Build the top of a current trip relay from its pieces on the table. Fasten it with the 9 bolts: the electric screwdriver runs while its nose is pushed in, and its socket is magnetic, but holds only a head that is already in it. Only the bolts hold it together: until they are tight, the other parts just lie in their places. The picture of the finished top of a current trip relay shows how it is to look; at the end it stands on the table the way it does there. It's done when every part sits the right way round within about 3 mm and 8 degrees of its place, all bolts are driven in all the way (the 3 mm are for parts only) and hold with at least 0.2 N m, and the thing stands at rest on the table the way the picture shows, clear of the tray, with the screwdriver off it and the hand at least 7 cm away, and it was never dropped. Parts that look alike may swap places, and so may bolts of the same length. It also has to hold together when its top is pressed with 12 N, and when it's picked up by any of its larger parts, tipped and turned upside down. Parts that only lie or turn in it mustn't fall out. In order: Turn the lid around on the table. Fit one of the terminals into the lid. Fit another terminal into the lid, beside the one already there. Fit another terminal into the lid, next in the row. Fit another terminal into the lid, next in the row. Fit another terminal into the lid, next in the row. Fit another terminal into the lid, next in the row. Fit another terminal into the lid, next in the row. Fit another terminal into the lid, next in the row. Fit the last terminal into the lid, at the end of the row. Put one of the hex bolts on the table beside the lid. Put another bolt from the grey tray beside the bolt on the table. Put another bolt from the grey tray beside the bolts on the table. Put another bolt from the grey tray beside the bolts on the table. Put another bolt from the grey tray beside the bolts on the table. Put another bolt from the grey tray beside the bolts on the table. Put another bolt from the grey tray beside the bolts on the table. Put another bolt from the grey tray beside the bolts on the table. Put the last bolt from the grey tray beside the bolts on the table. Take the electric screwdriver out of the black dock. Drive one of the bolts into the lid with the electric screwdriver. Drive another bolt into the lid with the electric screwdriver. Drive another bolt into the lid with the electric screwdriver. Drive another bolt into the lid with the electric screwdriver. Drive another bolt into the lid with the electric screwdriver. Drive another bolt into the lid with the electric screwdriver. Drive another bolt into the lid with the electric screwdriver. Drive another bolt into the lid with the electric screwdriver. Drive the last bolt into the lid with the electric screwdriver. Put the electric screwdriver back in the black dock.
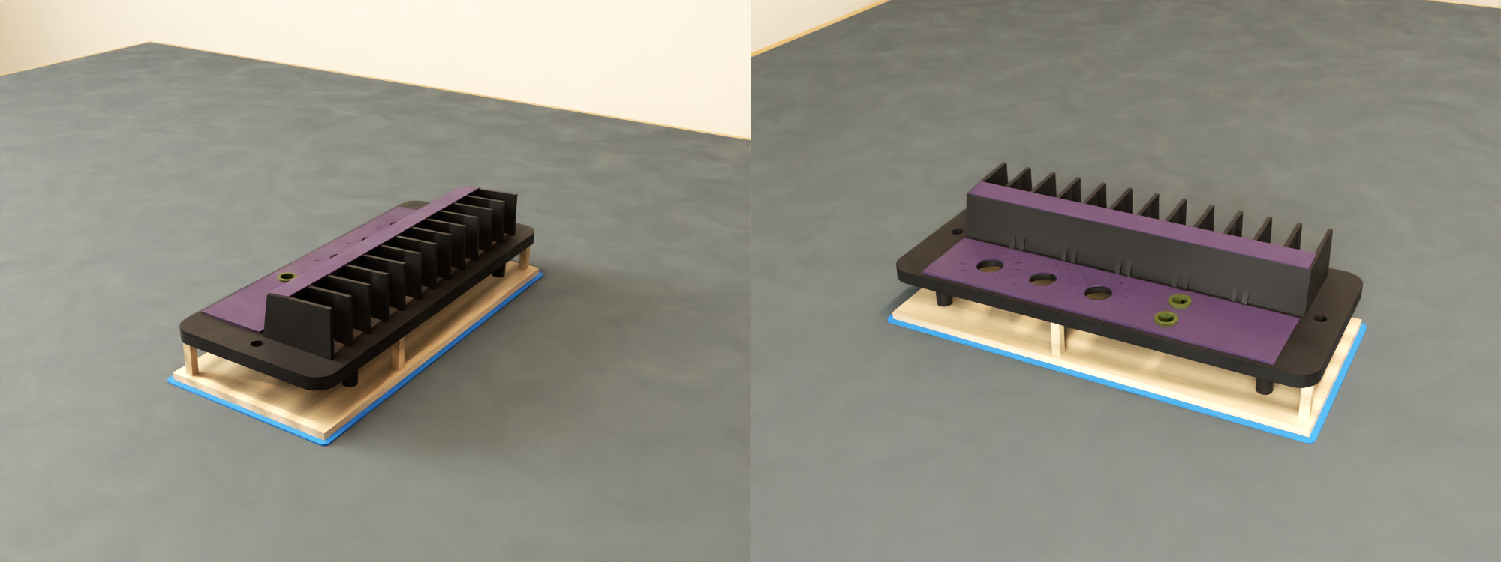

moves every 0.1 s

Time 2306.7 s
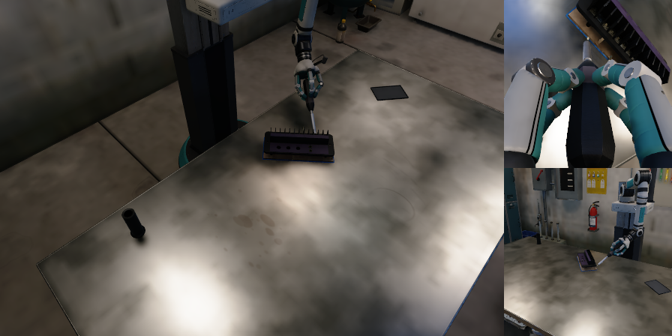C549 R558715534511557418403523503026t500480645i519494645m513517646r487518646l479493645e551578586

R499499499
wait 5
Ri463509470
R499499500
R499499499
hold
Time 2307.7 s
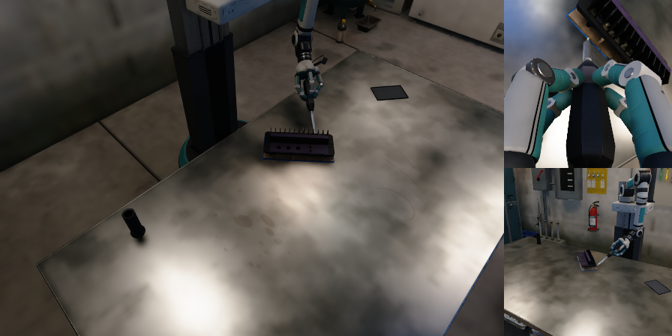C549 R558716534511556418403523503026t500480645i519494645m512517646r487518646l479493645e551579585

R498499499
R499500499
R499500498
hold
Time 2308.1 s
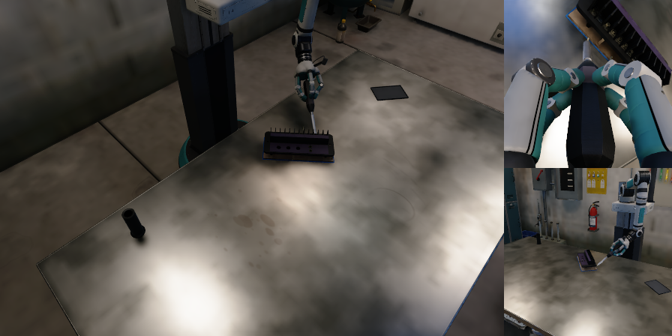C549 R558716533511556418403523503026t500480645i519494645m512517646r487518646l479493645e551579584

R499499499
R499499499
R499500499
R499500499
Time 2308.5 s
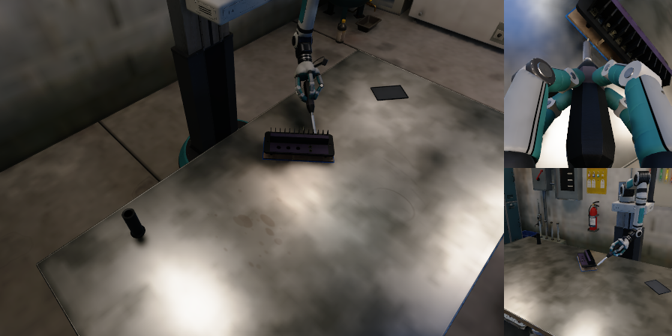C549 R558716533511556418403523503026t500480645i519494645m513517646r487518646l479493645e551579584

R499500499
R498499499
R498499499i463508470
R499499498
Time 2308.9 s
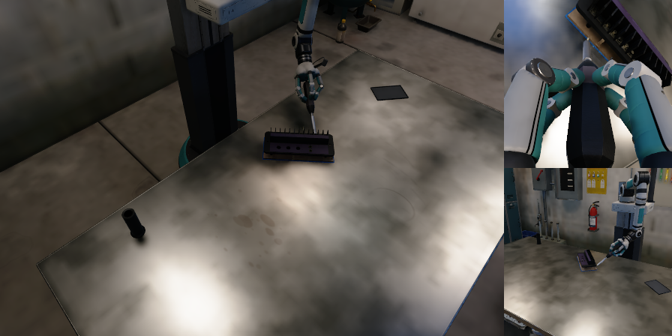C549 R558717532511556418403523503026t500480645i519494645m513517646r487518646l479493645e551580584

R499500498
R499500498m468471466l536519468
Rr528466460
hold
hold
